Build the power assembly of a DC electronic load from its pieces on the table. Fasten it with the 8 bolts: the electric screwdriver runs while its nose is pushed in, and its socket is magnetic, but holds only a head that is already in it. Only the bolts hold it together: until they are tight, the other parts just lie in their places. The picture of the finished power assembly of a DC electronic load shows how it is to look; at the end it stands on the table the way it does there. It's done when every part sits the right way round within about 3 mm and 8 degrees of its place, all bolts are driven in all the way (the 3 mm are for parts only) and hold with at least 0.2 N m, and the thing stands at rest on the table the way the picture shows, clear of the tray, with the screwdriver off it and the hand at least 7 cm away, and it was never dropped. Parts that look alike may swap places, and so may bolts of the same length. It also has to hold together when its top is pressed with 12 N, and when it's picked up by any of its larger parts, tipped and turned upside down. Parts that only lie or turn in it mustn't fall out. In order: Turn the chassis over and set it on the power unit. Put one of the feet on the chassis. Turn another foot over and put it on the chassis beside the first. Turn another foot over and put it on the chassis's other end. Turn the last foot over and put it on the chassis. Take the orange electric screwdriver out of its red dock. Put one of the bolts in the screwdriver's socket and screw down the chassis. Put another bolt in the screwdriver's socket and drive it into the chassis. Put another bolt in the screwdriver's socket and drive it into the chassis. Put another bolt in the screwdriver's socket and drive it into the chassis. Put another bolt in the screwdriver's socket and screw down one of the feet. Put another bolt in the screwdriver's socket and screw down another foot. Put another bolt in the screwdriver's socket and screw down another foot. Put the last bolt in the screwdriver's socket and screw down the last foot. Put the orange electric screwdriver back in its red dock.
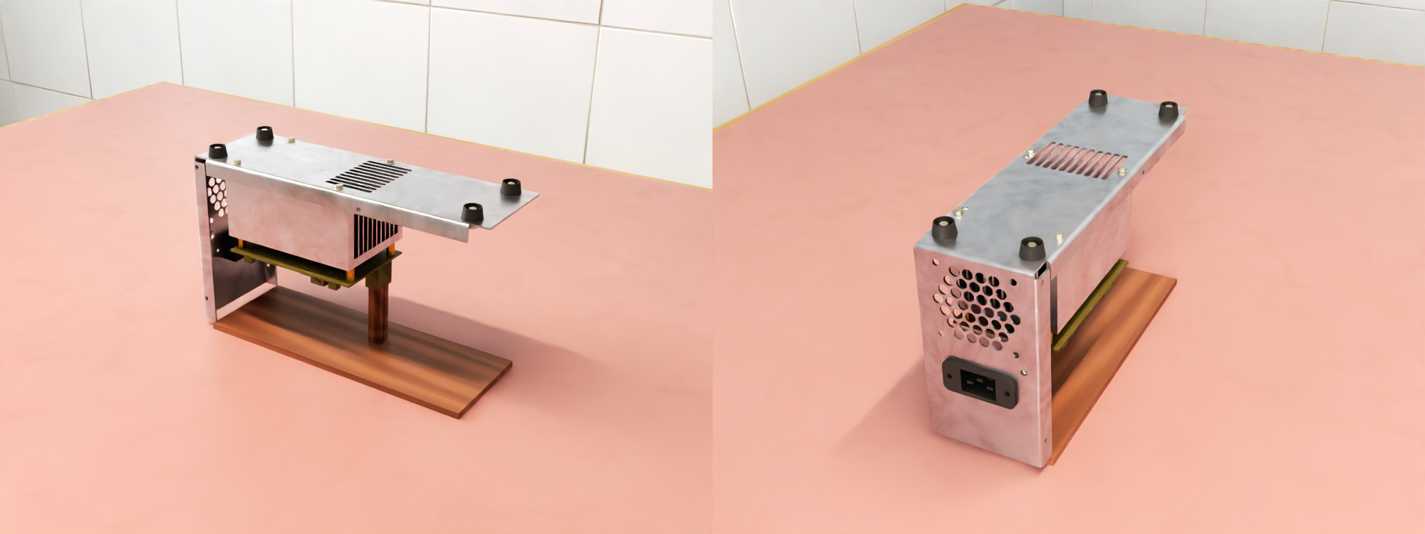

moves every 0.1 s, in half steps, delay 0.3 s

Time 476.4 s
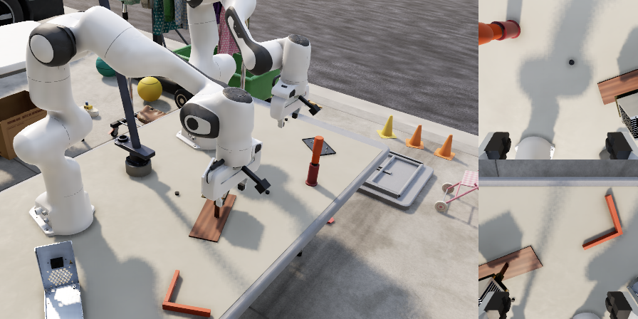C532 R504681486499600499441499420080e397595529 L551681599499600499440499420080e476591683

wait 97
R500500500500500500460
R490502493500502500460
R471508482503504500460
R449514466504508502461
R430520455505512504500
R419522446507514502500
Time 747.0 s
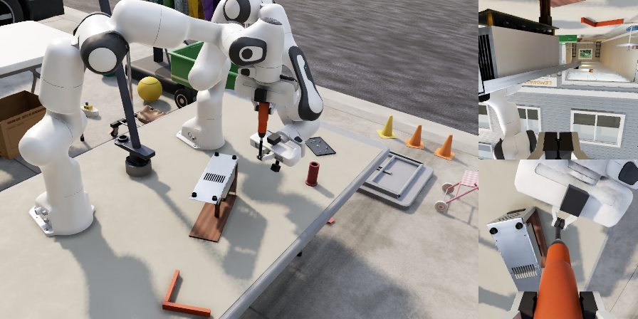C532 R527663578502600500591498458034e412601542 L528707577430519431570498428002e514601664

L521498521
L538498539501500494500
L549504554501502484500
R498494501500502500500 L553514565502506476503
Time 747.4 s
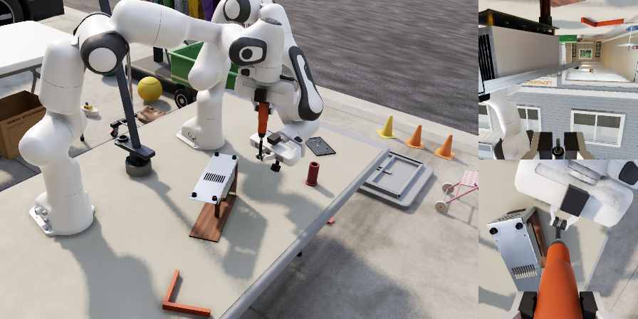C532 R527663578502600500591498458034e412601542 L528707578430519431570498428009e514602664

R491486502500510500500 L553522573504508469503
R483480501500520500500 L555524579505508464497
R476486501500530500500 L555526579505508461500
R473498501500534500500 L555528579505510461500
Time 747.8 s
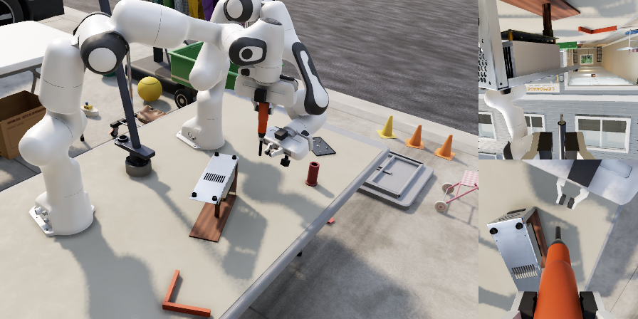C532 R527663578502600500591498458034e412601542 L537708588431527433568492427012e514601667

R470504500500536500500 L557528577506512462500
R470502500501538502500 L555530579508514464500
R470502500500538503500 L554530580508514464500
R470502500498536501500 L554528580508516464500
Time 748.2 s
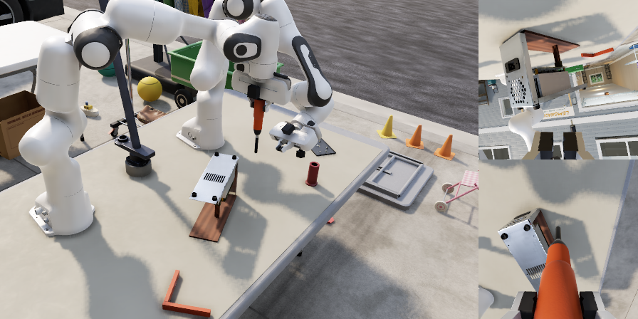C532 R523661578503600499581498441035e407599543 L549713604437546437560477423008e512599671

R470502503500536500500 L554524577508516464500
R470502503500536500500 L556524576510518464500
R468504502501536502500 L556526576510518464500
R470504500501536502500 L557528577512520466500
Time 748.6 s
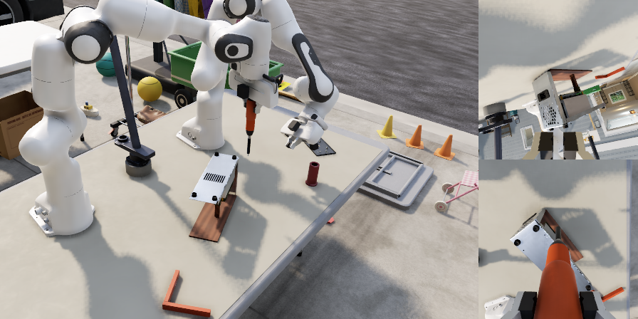C532 R517662578502600499561498421035e401596544 L560719621445564446544467416008e512598674

R470504500498538501500 L554528577511520469500
R476510501498534501500 L552528578513520467500
R482520503500522500500 L551528579513520467500
R490526500501510502500 L552528581514522469500
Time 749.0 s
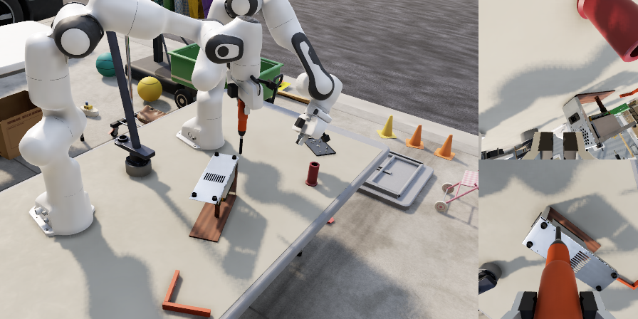C532 R510663578501600499538499407035e395594545 L571724637456579457524464410008e512598676

R496516501 L552530581515522471500
R500504500500502500500 L554530580515524471500
R500498500 L555528581515524471500
L556526583518524471500e527514515
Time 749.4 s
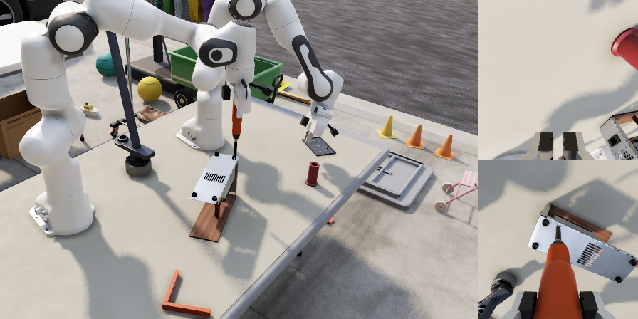C532 R507667579501600499521499402034e392593546 L582729654470590470502469405008e515599678

L558526582519524473500
L556532576519522475500
L549540568517520479500
L539546554514516482500
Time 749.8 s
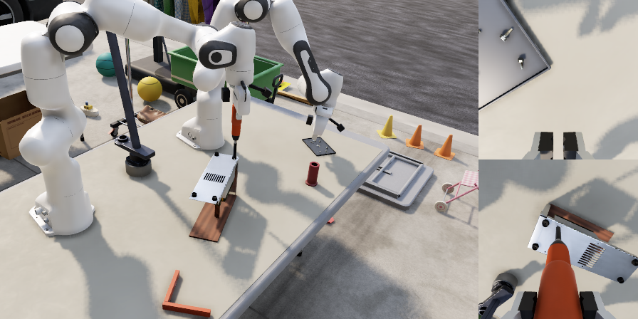C532 R506667579501600499520499402034e392593546 L593735671484598484480481404008e520602680

L524548532509510488500
L510542513
L501526502
hold
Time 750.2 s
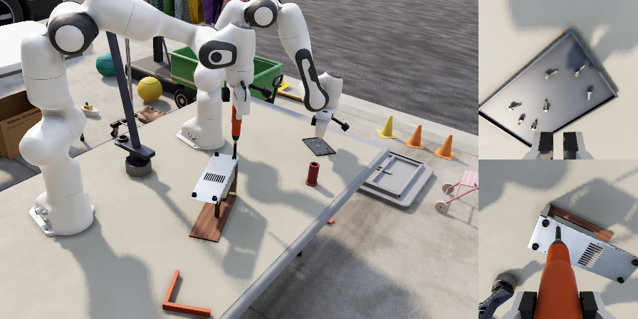C532 R506667579501600499520499402034e392593546 L603743685497600497464496407008e528607681

hold
L500500500
hold
hold
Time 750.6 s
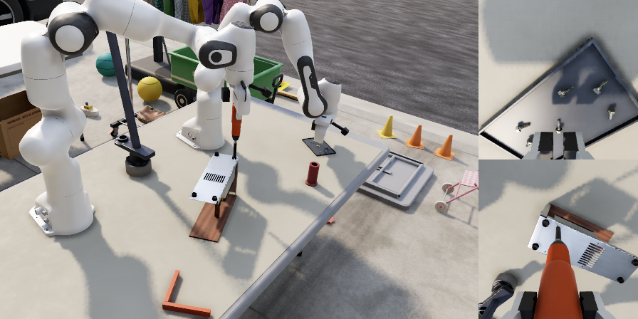C532 R506667579501600499520499402034e392593546 L604748686499600499462499407008e532610681

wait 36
R500500500 L500506500
R498502501 L497514500
R498504501 L497518500
R498504501 L500516500
R500504500 L502510499
R500504500 L499508498
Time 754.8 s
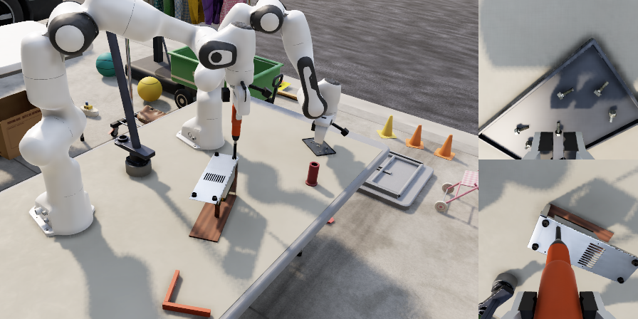C532 R506668579501600499520499402034e392593546 L604749686499600499462499407008e533611681

R500504500 L499506498
R500502500 L500508500
R500502500 L500506500
R500502500 L500504500
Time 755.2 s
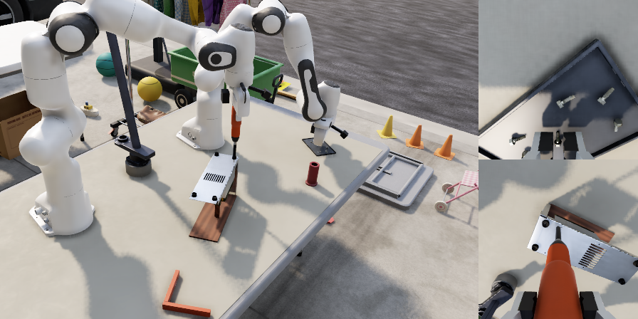C532 R506669579501600499520499402034e392593546 L604752686500600499462499407008e535613681

L500504500
R500502500
L500502500
L500502500
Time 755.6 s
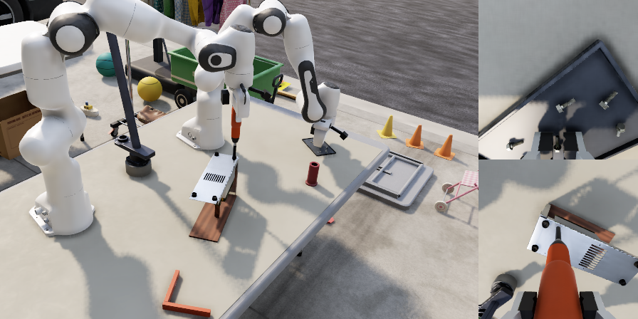C532 R506670579501600499520499402034e393593546 L604753686500600499462499407008e535613681

hold
L500502500
L500502500502500499492
hold
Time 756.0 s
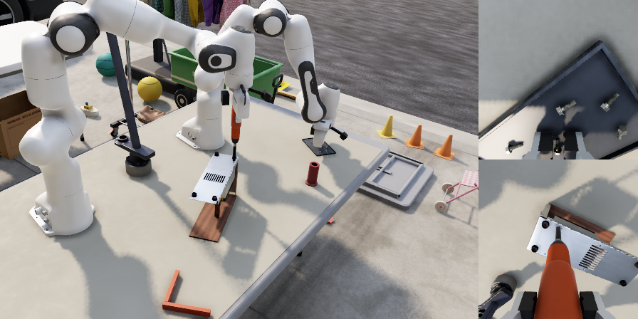C532 R506670579501600499520499402034e393593546 L604754686500600499462499407008e536614681

hold
hold
hold
hold
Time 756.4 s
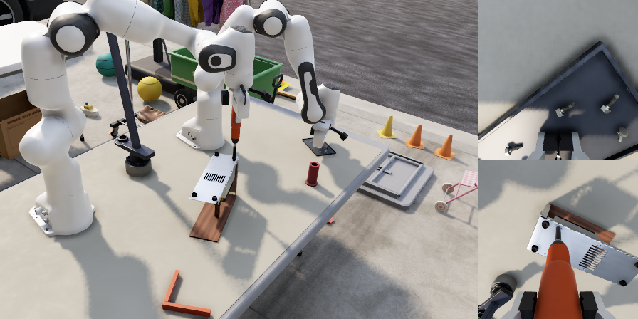C532 R506670579501600499520499402034e393593546 L604754686500600500462500407001e536614681

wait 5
L500496500
L498490501
L500480500
L500474500
L503480500
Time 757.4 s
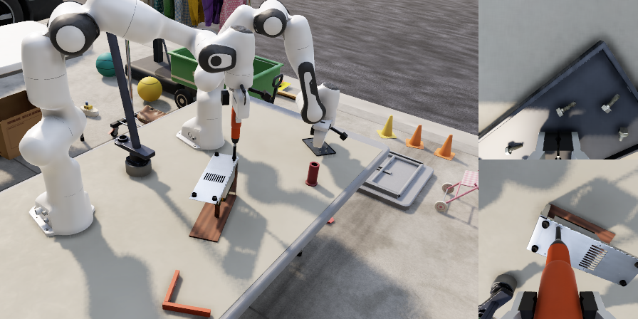C532 R506670579501600499520499402034e393593546 L604754686500600500463500407002e536614681

L501492502
hold
hold
hold
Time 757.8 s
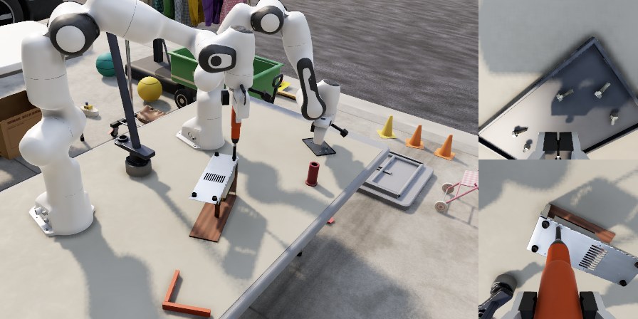C532 R506670579501600499520499402034e393593546 L604750686500600500462500407002e533611681

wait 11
L496492495498500501500
R500502500 L491478484495496504500
R500504500 L479466466492490509500
R500506500 L462466444488484517500
R500504500 L451468429484478522500
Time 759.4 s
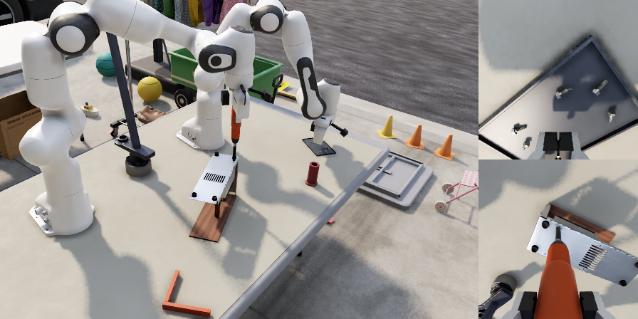C532 R506670579501600499520499402034e393593546 L603749686499600499463499407002e533611681

R500504500 L448470426481476525500
R500506500 L447472425482476526500
R500510500 L448472422483478528500
R500510500 L447470417483478528500
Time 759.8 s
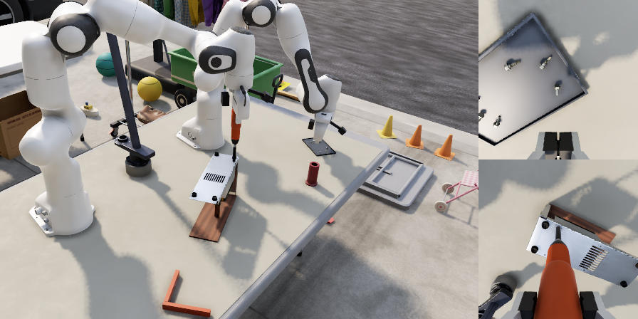C532 R506671579500600499520499402034e393593546 L595742674489599489476486404002e526605680

R498510501 L447468417485478529500
L446466420485478529500
R500508500 L449470423486480531500
L449470423486480531500
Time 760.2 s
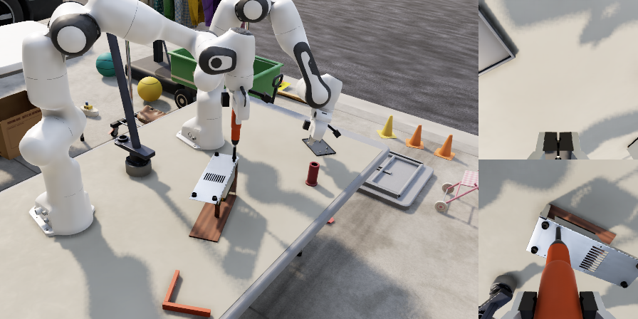C532 R506672579500600499520499402034e393594546 L585736658474593474497472404002e520602679

L446470420487480533500
R500508500 L446466420488480534500
L444468420491482534500
L443470423491482534500
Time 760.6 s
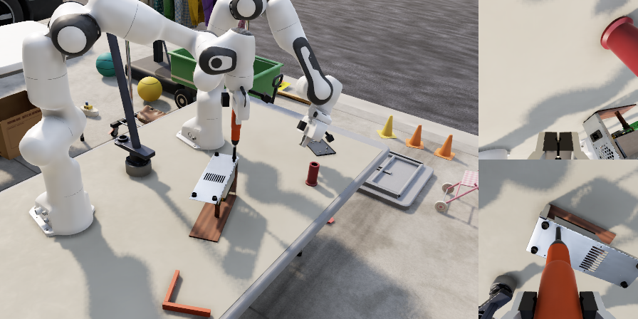C532 R506672579500600499520499402034e393594546 L574729642461583461518465408002e516600677

R499510498 L445470421491484534500
L446468423490484536500
L446468423490486536500
L444470424492486536500
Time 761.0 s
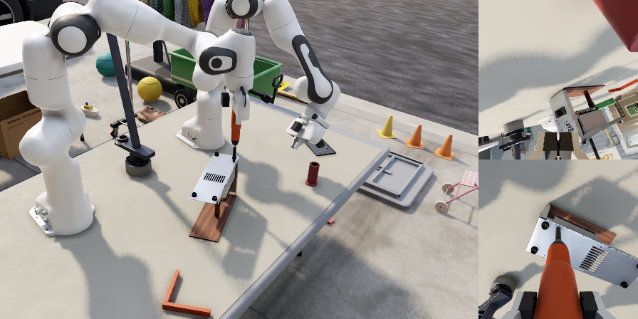C532 R506672579500600499520499402034e393594546 L563723625449570450539467414002e513599675

L446470423494488538500
L448470422494488538500
R498508501 L450468422494490538500
L448466422494490538500
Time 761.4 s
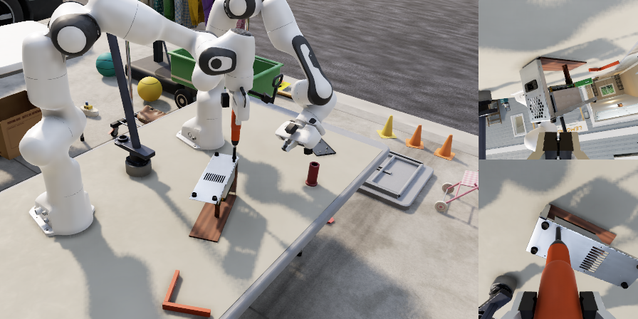C532 R506672579500600499520499402034e393594546 L552716609439553441555474421002e513599673

L449466423496492538500
R499508498 L446472426497492535500
L449482431496494528500
L451494439496496518500
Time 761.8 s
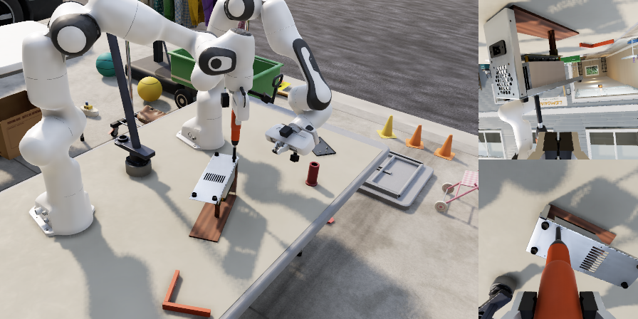C532 R506672579501600499520499402034e393594546 L541709593432533434566488426002e514600670

L459502453
R500508500 L470506470500500503500
L483504485
R500510500
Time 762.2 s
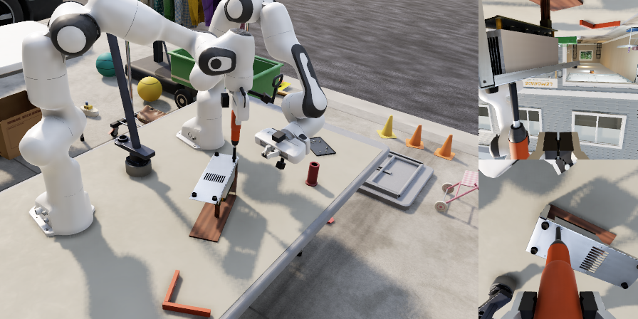C532 R506672579501600499520499402034e393593546 L531706580430520432569498428002e515601666

hold
hold
hold
hold
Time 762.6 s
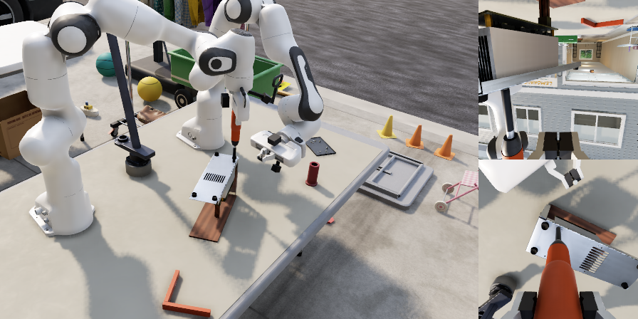C532 R506673579500600499520499402034e393594546 L528707577430520432569498428002e515602664

hold
hold
hold
hold
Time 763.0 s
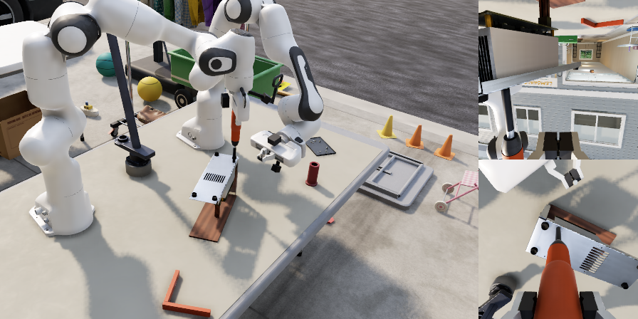C532 R506673579500600499520499402034e393594546 L528707577430520432569498428002e515602664

hold
hold
R500508500
hold
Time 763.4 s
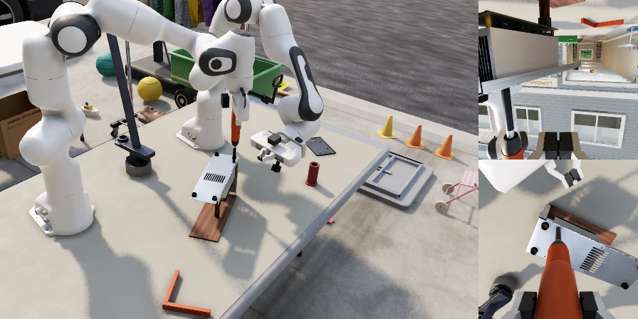C532 R506673579500600499520499402034e393594546 L528707577430520432569498428002e515602664

hold
hold
hold
hold
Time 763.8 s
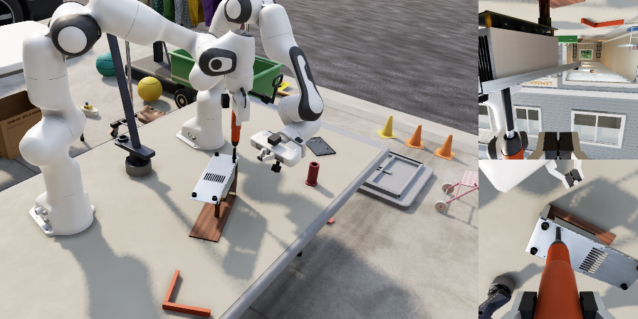C532 R506673579500600499520499402034e394594546 L528707577430520432569498428002e515602664

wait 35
R499492498
R499470498
R503452498500508500500
R513442497500518500500
R520454497500526500500
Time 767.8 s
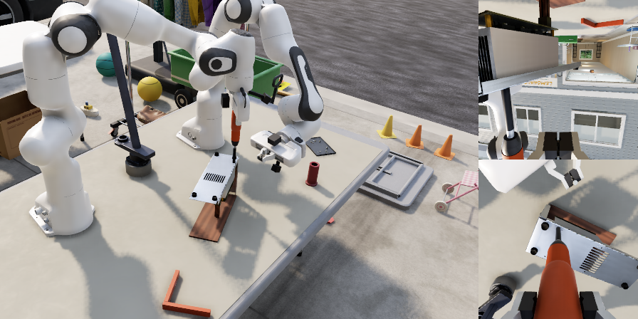C532 R506672579500600499520499402034e393594546 L528707577430520432569498428002e515602664

R526474498500532500500
R527486499500536500500
R529488498500538500500
R529486498500536500500
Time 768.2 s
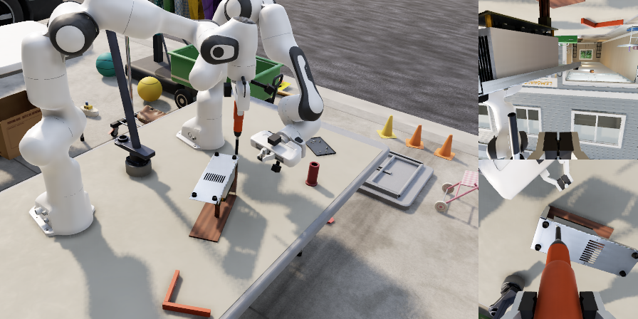C532 R508663578501600499508499400034e393593546 L528707577430520432569498428002e515602664

R530488497500536500500
R530488500502536499500
R530490500502536499500
R529488498500536500500
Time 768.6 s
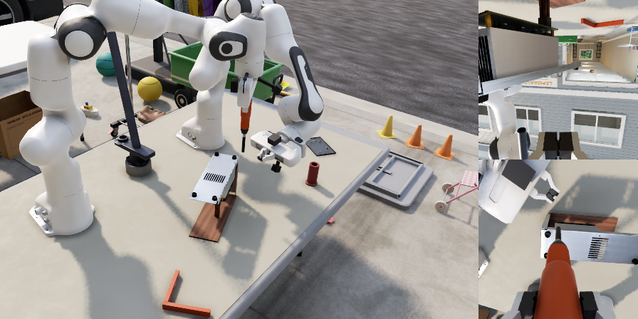C532 R514660578500600499481499402034e399595545 L528707577430520432569498428002e515602664

R530488497500536500500
R530488497500538500500
R529490495500538500500
R528490497500532500500
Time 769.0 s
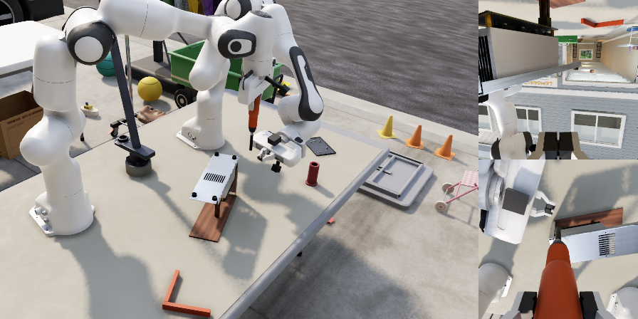C532 R521658577500600499456499410034e405597544 L528707577430520432569498428002e515602664

R524488499502526499500
R514492499500518500500
R506496498
hold
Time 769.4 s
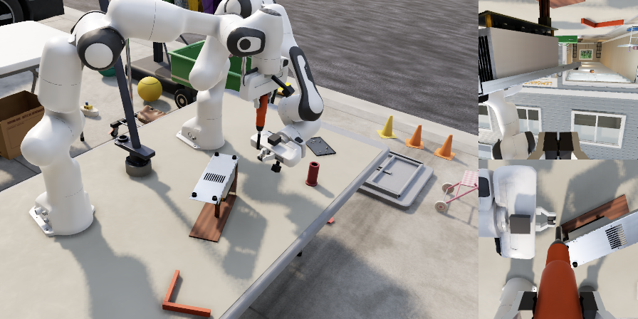C532 R527656576500600499433499426034e410600544 L528707577430520432569498428002e515602664

hold
hold
hold
hold
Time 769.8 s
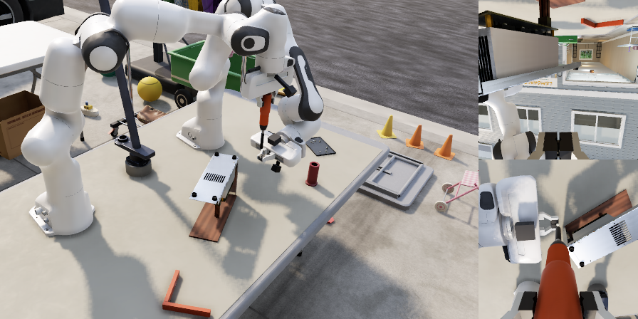C532 R529655576500600499428499431034e412601544 L528707577430520432569498428002e515602664

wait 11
R500502500
R501510502
R501516502
R500518500
R499516498
R500514500
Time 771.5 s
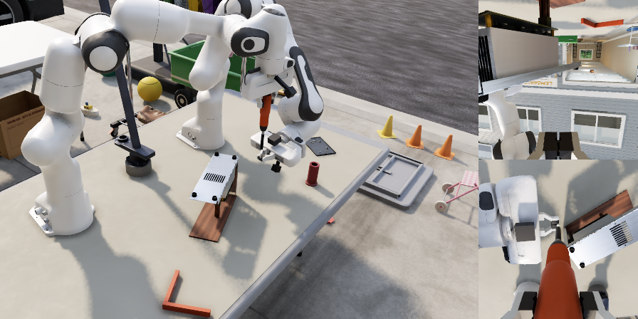C532 R529657576500600499428499431034e412601544 L528707577430520432569498428002e515602664

R500512500
R498508501
R498506501
R498504501
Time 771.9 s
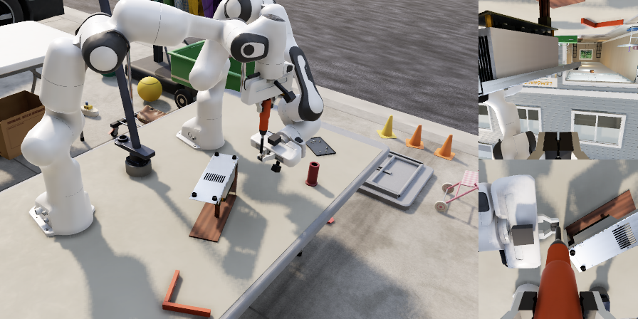C532 R529660576500600499428499431034e413601543 L528707577430520432569498428002e515602664

R500504500
hold
R500502500
R500502500
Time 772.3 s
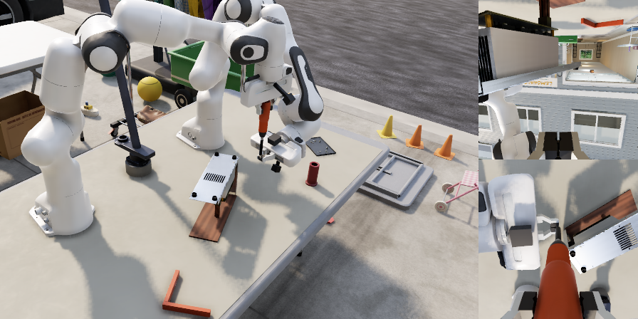C532 R528662576500600499428499431034e413601543 L528707577430520432569498428002e515602664

hold
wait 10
R500502500500490500500
R501502502500464500500
R500502503500444500500
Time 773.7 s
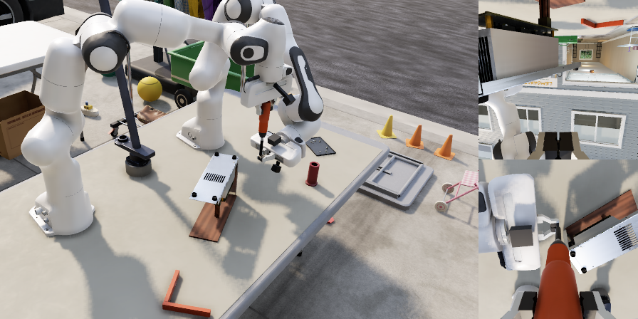C532 R529662576500600499428499431034e413602543 L528707577430520432569498428002e515602664

R500502503499434498500 L500498500498500501500
R500502503499434498500
R498502501500434500500
R499502498500434500500e500500487
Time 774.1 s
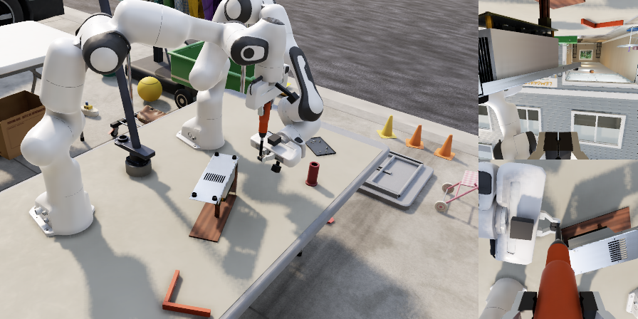C532 R529662576500600499450499413034e413602543 L528707577430520432570498428001e515602664

R500502500500434500500
R500500500500436500500
R501498502500436500500
R501498502500434500500
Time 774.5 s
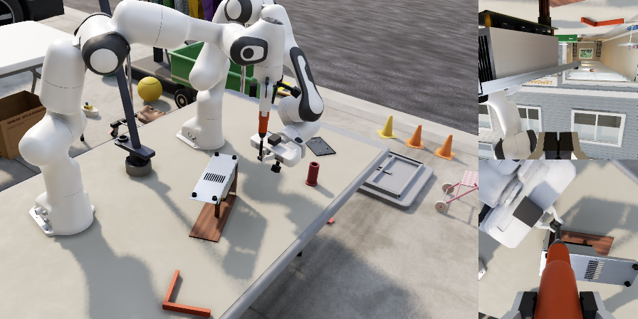C532 R528663577501600498498498400034e413602542 L528707577430519432570498428002e515602664

R500500500500434500500
R498498501500434500500
R498498501500434500500
R499498498500436500500
